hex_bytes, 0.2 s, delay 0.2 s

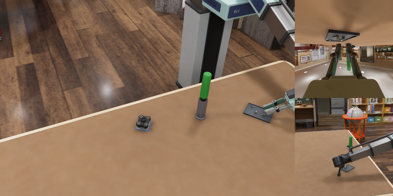R 514 836 886, -81 57 8, -11 0 -99, 16. Base. Camera 879, 0 66 75, 100 0 0

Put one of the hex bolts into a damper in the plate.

84A7FD836800800800D5C800800800
